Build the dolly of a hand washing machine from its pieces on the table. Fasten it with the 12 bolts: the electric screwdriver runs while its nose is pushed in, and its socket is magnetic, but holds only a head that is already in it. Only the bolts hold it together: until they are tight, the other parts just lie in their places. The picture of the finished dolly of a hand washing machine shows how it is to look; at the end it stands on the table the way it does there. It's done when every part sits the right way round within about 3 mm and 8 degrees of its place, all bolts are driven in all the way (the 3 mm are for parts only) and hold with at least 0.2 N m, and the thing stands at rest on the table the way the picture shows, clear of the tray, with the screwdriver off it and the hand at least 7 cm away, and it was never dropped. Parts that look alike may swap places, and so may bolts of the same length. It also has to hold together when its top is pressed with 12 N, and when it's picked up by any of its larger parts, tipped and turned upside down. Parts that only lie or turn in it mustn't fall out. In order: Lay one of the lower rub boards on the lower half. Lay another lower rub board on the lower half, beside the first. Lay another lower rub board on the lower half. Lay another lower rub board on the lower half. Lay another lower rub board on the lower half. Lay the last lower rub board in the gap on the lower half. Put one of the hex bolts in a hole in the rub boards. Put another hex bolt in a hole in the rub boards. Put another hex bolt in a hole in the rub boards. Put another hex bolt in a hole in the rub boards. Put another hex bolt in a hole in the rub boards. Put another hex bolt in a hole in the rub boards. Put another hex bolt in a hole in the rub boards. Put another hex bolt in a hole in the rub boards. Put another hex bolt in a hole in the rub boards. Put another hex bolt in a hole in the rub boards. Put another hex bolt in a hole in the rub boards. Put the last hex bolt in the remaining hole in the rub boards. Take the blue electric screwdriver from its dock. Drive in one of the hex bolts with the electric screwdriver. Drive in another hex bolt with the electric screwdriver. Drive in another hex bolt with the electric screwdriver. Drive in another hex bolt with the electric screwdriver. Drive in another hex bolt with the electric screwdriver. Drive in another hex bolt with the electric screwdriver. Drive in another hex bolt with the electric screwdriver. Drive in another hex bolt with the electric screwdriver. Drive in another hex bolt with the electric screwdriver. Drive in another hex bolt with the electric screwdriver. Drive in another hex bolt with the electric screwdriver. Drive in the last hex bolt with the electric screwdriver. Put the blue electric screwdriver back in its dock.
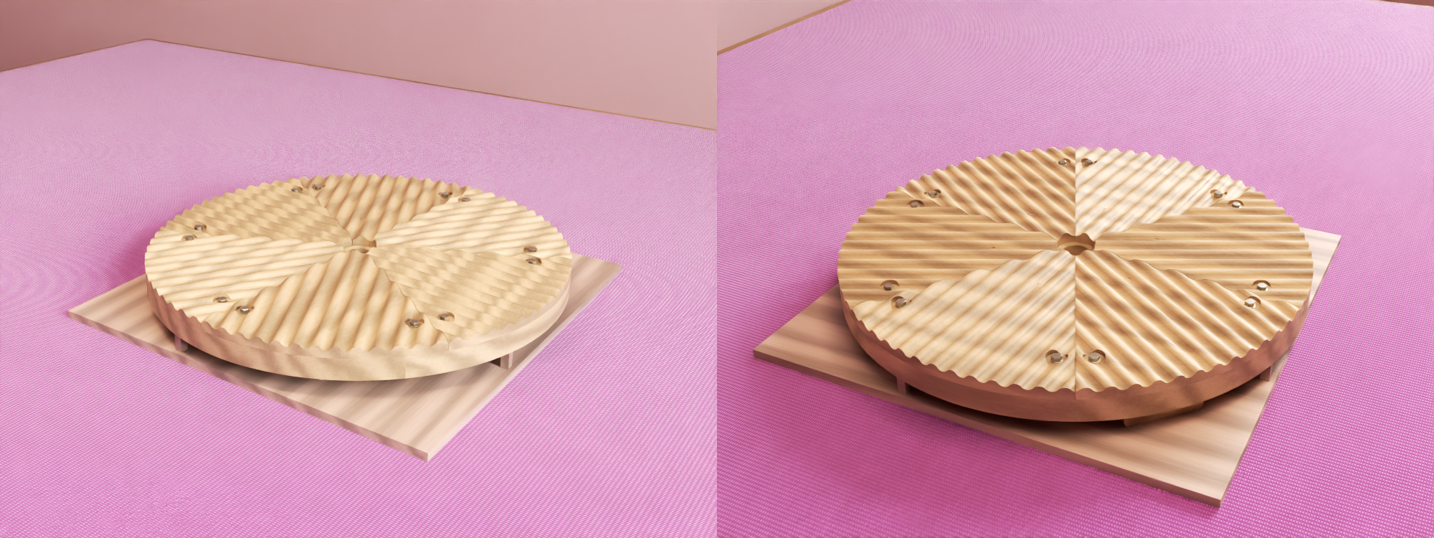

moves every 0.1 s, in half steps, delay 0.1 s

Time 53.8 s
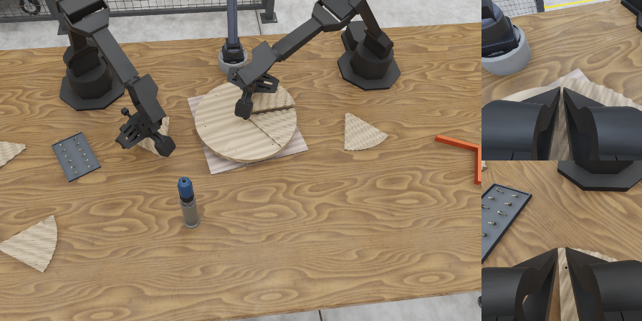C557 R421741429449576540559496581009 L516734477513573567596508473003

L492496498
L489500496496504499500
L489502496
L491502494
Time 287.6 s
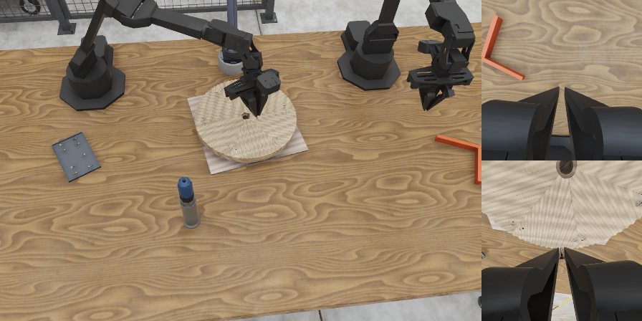C557 R519720429523593470586496550006 L626702421496599484401494490006

R599528603483474482500
R586532594485476483500
R566532575489482485500
R546526551492486488500
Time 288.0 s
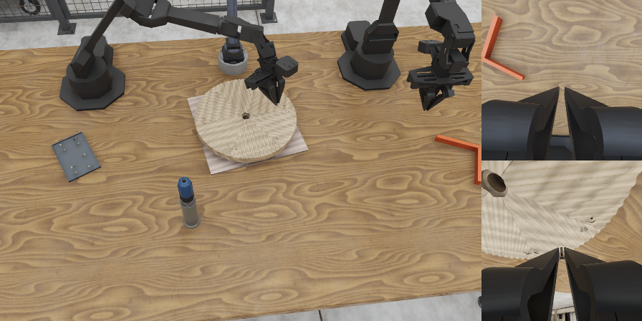C557 R533727446533588467578494562006 L626702421496599484401494490006

R527510526
hold
R508490500
hold
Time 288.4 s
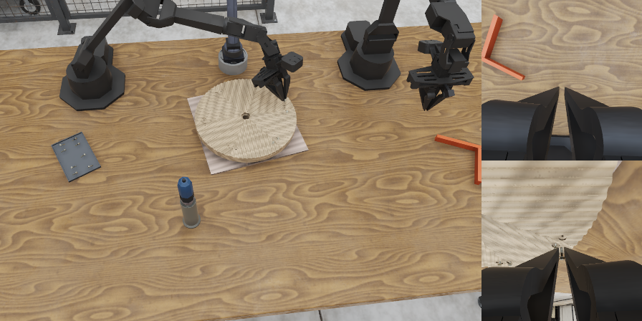C557 R537731451537587467575493566006 L626702421496599484401494490006

hold
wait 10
R504488499
R504492499
R504498499
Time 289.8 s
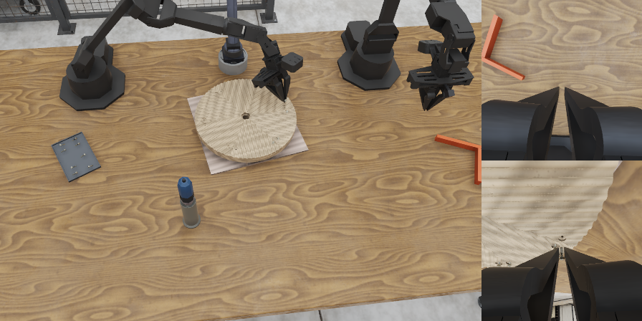C557 R537732451537587467575493566006 L626702421496599484401495490006

R506506499
R506510499
R506510499
R506506499
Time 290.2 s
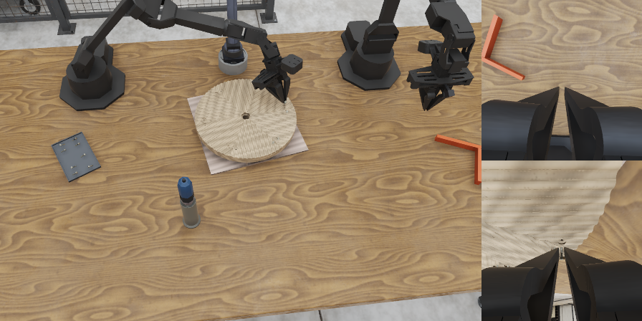C557 R538734451537587467575493566006 L626702421496599484401495490006

R504500499
R502496498
R502496498498500498500
R505494497
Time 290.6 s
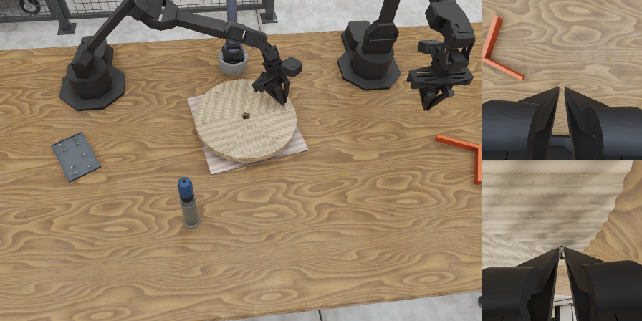C557 R538736451537587466575493566006 L626702421496599484401495490006

R507488495
R509486496
R509484494498500498500
R510486492497500497500
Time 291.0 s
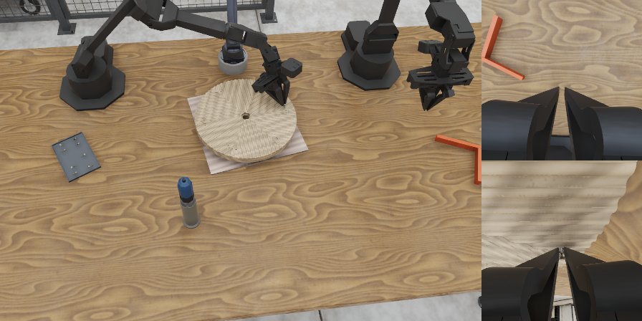C557 R538737451537587466575494566006 L626702421496599484401495490006

hold
R508488493
R505492497498500498500
R504490499
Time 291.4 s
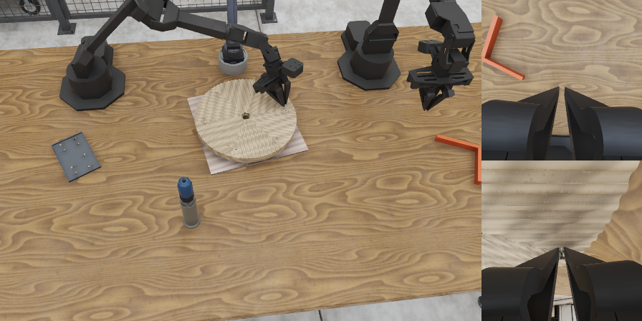C557 R538737450537586465575495566006 L626702421496599484401495490006

R504480501501500496500
R504470501501500494500
R503468503
hold
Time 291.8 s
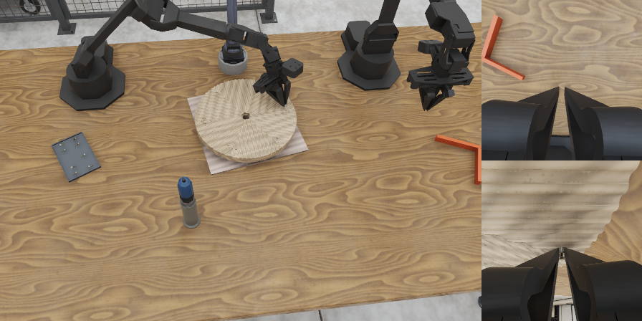C557 R538737450537586466575495566006 L626702421496599484401495490006

hold
hold
hold
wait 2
R503464503500500492500
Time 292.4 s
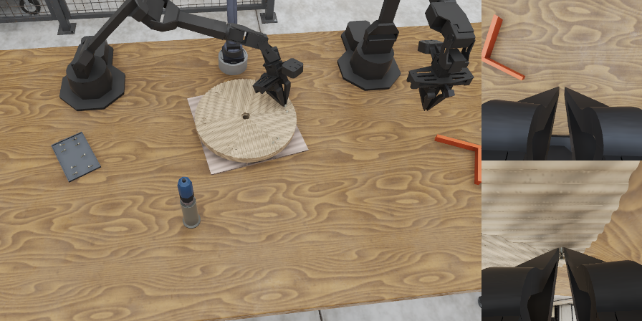C557 R538737450537587466575495566006 L626702421496599484401495490006

R503460503
R505454503
R505450503500500492500
R505448503500500490500
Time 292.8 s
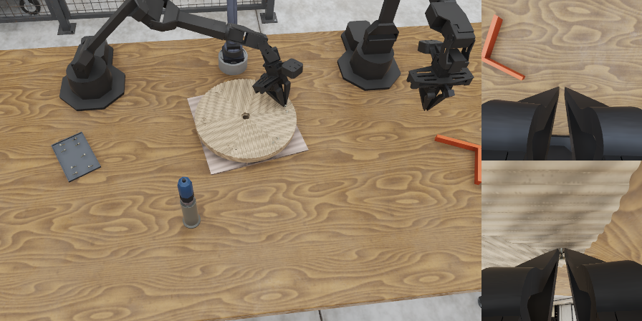C557 R538737450537586466575494566006 L626702421496599484401495490006

hold
R505458503500500492500
R502480502501500496500
R500496502500500500500
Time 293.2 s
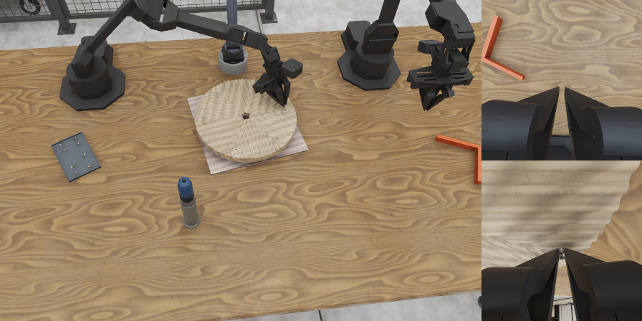C557 R538737450537586466575494566006 L626702421496599484401495490006

R500500502
hold
hold
hold
hold
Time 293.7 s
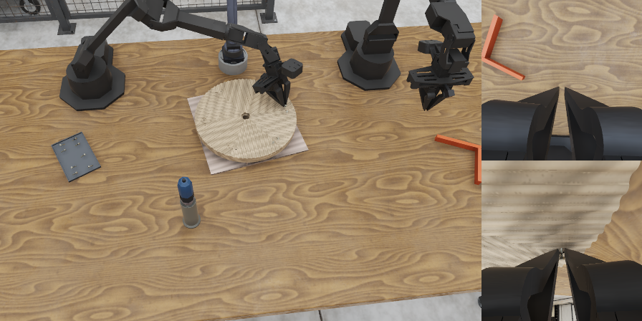C557 R538737450537586466575494566006 L626702421496599484401495490006

hold
hold
hold
hold
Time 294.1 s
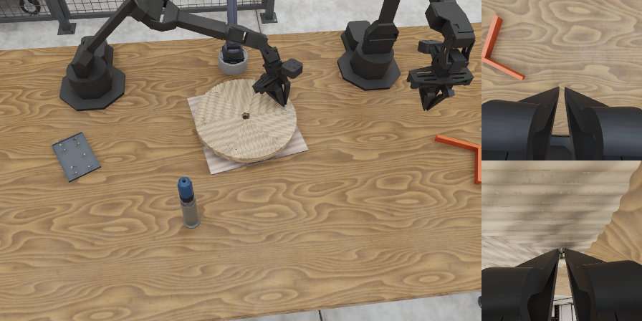C557 R538737450537586466575494566006 L626702421496599484401495490006

hold
hold
hold
hold
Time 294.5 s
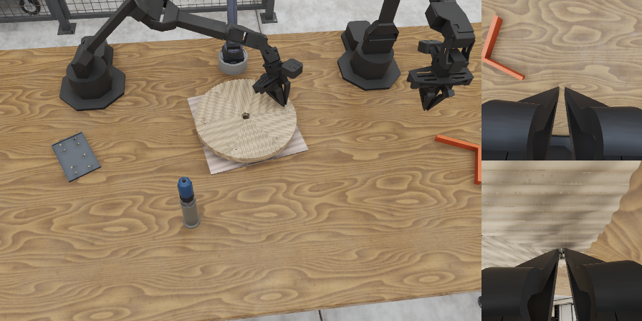C557 R538737450537586466575494566006 L626702421496599484401495490006

hold
hold
hold
hold
hold
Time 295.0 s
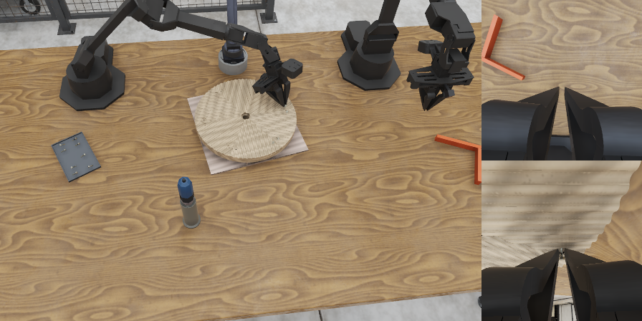C557 R538737450537586466575494566006 L626702421496599484401495490006

hold
R500500502500500500514
R500500502500500500504
hold
R499500506
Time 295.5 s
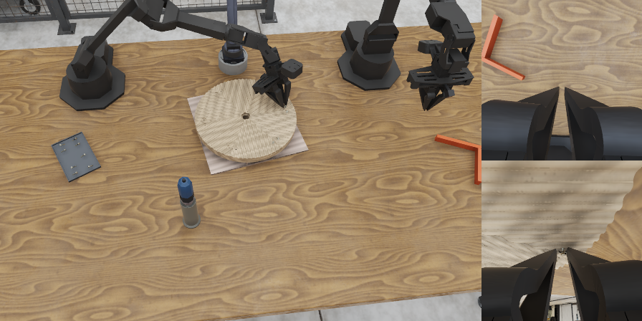C557 R538737450537586465575494566010 L626702421496599484401495490006

hold
hold
R500488508
R502464509501498496500
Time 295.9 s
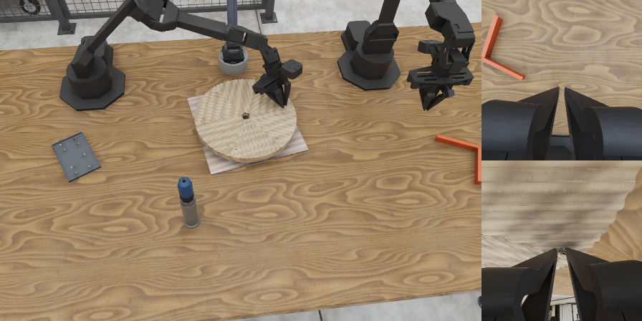C557 R538738450537586465575494566010 L626702421496599484401495490006

R500442508500498492500
R495426505500500492500
R480412500500502492500
R459402483501508494500
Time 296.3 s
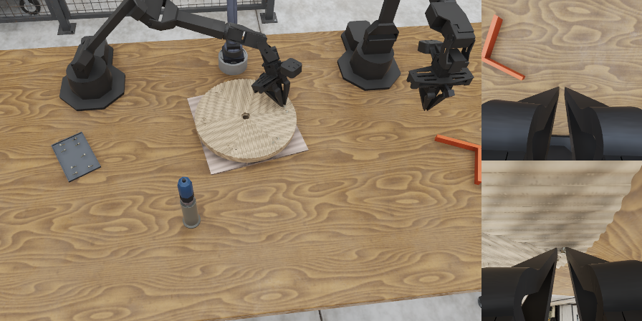C557 R536735450536587466575494566010 L626702421496599484401495490006

R432404465505512497500
R403414445506520499500
R384426428510524502500
R377436423509528504500
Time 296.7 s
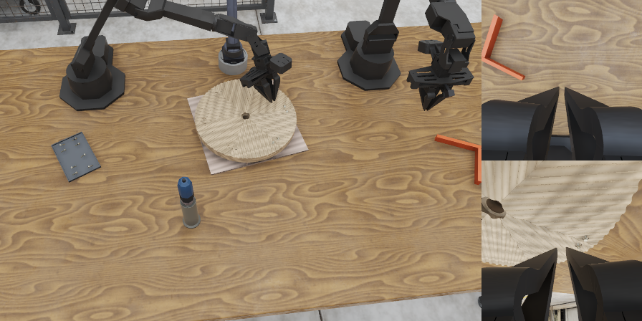C557 R526728446532588466579495561010 L626702421496599484401495490006

R375444422511528504500
R376448429513530507500
R376452431515530505500
R376456431515532505500
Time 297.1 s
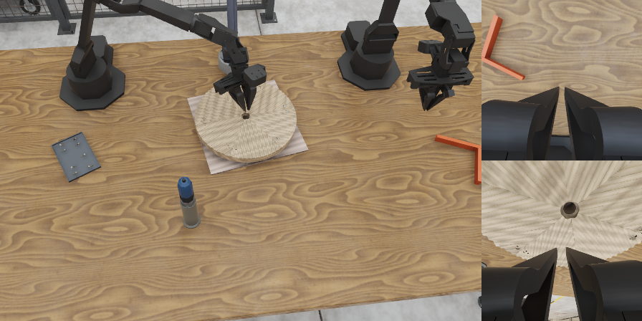C557 R503724432519593469589497545010 L626702421496599484401495490006

R375460433517532506500
R371462434517534506500
R370466438520536504500
R369468442520538504500
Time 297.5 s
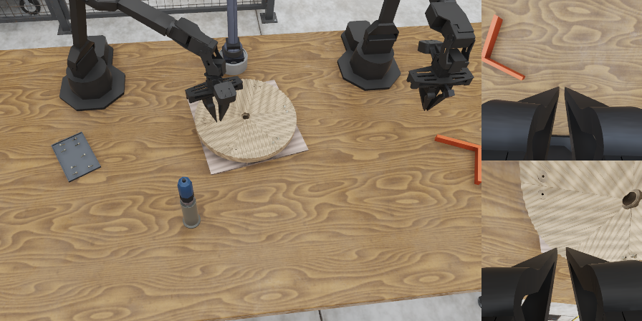C557 R483722421508597476596499528010 L626702421496599484401495490006

R368472447522538503500
R364472455522540501500
R363474461525540499500
R362476465525542499500
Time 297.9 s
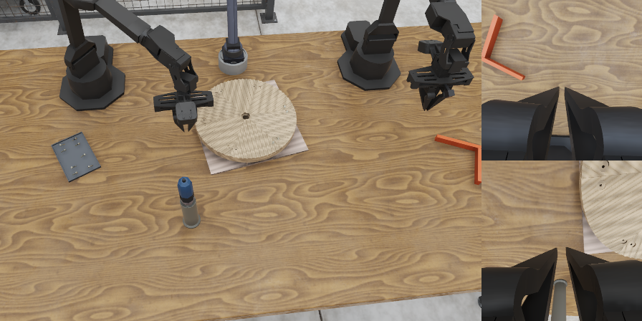C557 R464722414501599487600500509010 L626702421496599484401495490006

R363482469527544498500
R364486475528546496500
R363488479528548492500
R363490483529550490500
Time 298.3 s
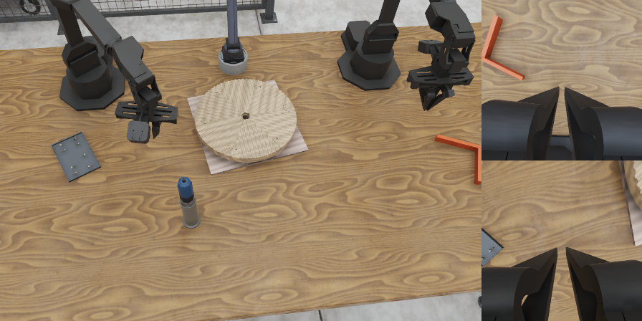C557 R439722408499600506598502481010 L626702421496599484401495490006

R364498487529552488500
R365510492532554484500
R369518493532556482500
R371522493531558478500
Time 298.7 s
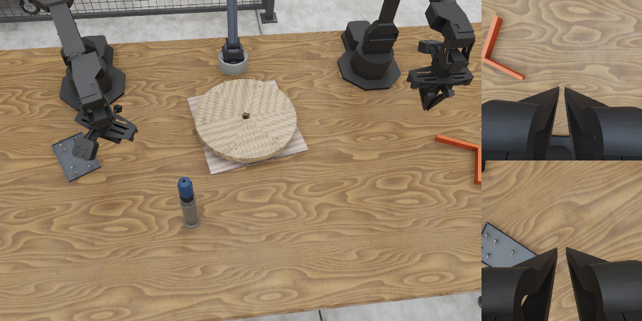C557 R417725406510597523589502454010 L626702421496599484401495490006

R372530487530560474500
R374538479527560471500
R380544470521558470500
R390550460516554471500
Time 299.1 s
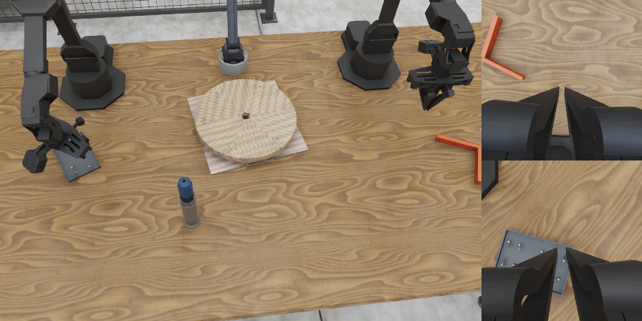C557 R396731403533589531569500427010 L626702421496599484401495490006

R410550454511546476500
R432540453506534481500
R457528462502520488500
hold
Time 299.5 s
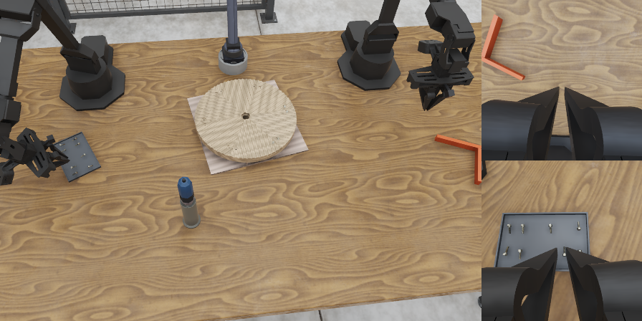C557 R384739398549583528551499414010 L626702421496599484401495490006

R491500484
hold
hold
hold
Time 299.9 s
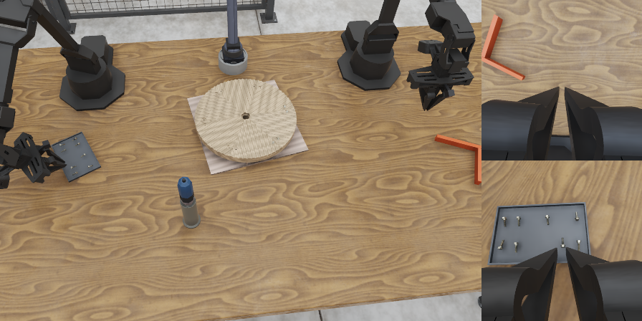C557 R383740397550582528550499414010 L626702421496599484401495490006

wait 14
R501496494498502498500
R505500497498504498500
R510508502500508498500
R519516508500508498500
R522522511500508498500
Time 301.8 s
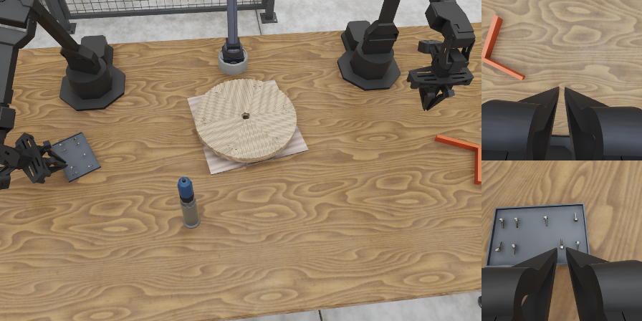C557 R384741397551582527548499413010 L626702421496599484401495490006

R523520509
R518518504498504498500
R510514500
R504512499
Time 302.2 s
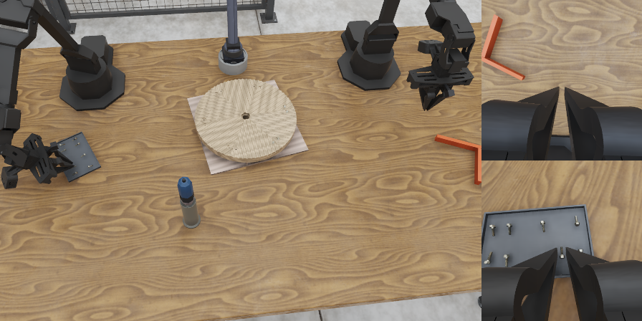C557 R386744398553581526546499411010 L626702421496599484401495490006

R502508498
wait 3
R500500498
hold
hold
R500500498498500500490
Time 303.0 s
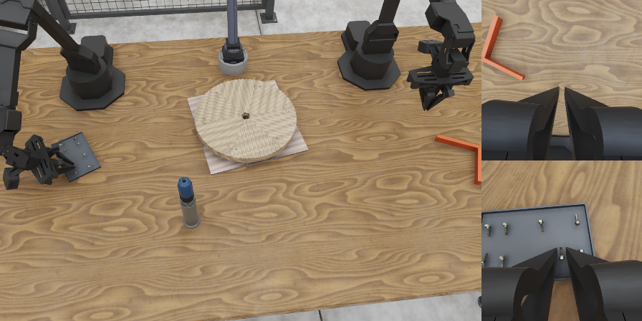C557 R387746398553581526545498411010 L626702421496599484401495490006

hold
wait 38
R501496494
R502478490496498501500
R503456486491496502500
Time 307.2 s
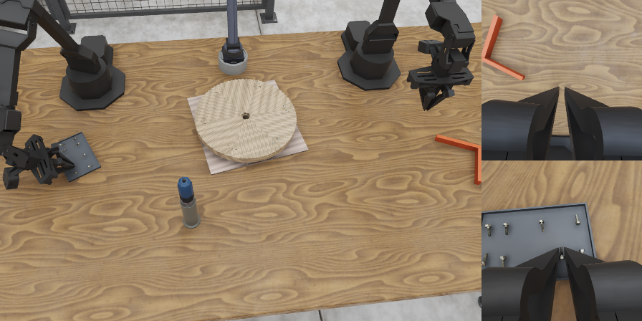C557 R386746399553581525545498411006 L626702421496599484401495490006

R516430481485488501500
R534404475479478502500
R560390468471464500500
R585386465465452501500
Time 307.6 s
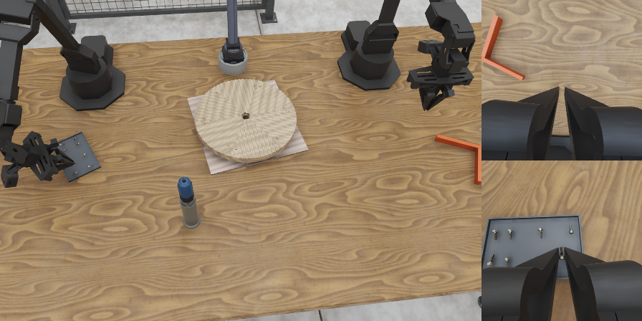C557 R391736397551582526553494415006 L626702421496599484401495490006

R605390467459442500500
R618396472457438499500
R625404478456436497500
R630412483454436496500
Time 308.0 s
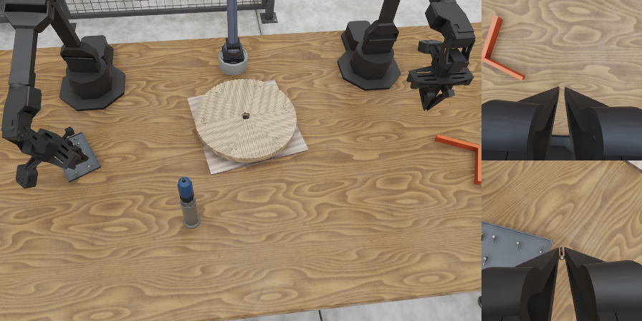C557 R408723393544586525577479440006 L626702421496599484401495490006

R633420489454434494500
R637426498455434492500
R639432509455434490500
R641440518455434488500
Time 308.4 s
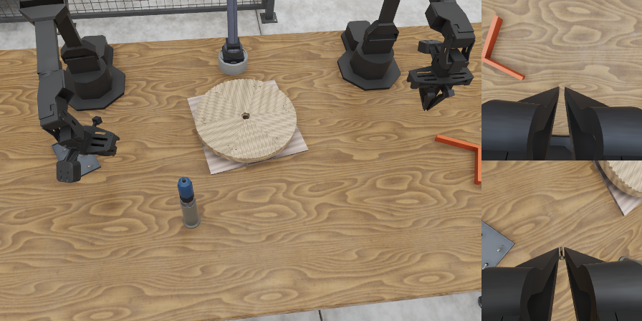C557 R429715393538590523592467477006 L626702421496599484401495490006

R640454526460436487500
R640468532462436488500
R639474538464438486500
R640478544464438486500
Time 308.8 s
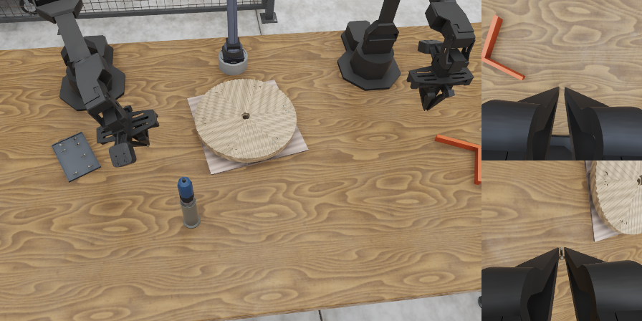C557 R451711399536592519590461518006 L626702421496599484401495490006

R638480552464440484500
R635478559465440482500
R631482569467440483500
R625486574467442481500
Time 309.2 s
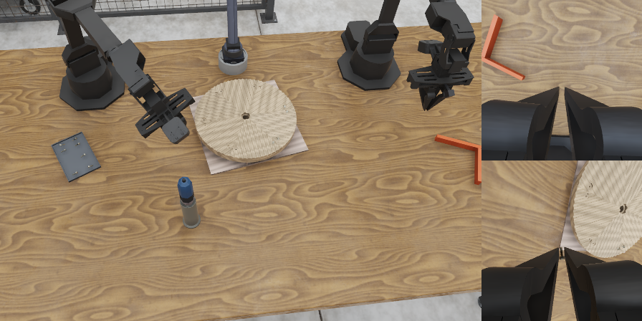C557 R470710407537592516578461549006 L626702421496599484401495490006

R620490581469444481500
R615494586470444479500
R611502595471446482500
R607508602474446480500
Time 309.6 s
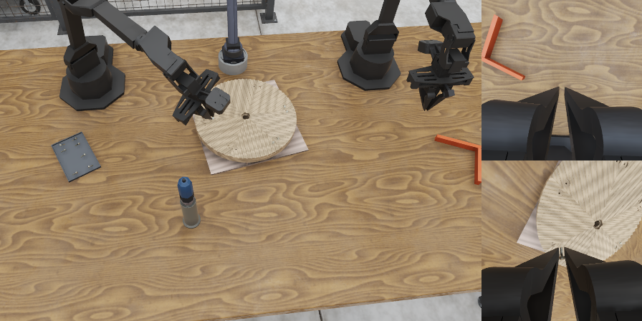C557 R488711421540591514553464577006 L626702421496599484401495490006

R601512611476448480500
R596514614476450479500
R588520617476452479500
R579526617478452479500
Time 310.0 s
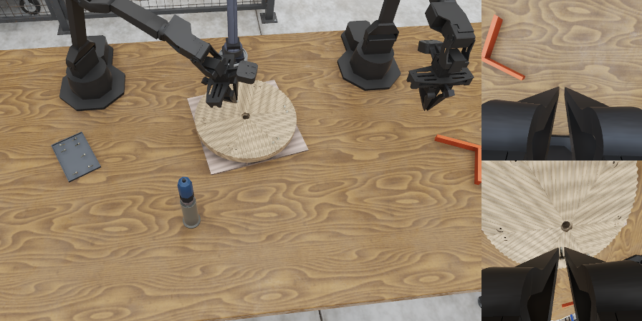C557 R505715441545588515521474594006 L626702421496599484401495490006

R571534617478454479500
R565542616480456479500
R560550613482460480500
R551552605486464481500
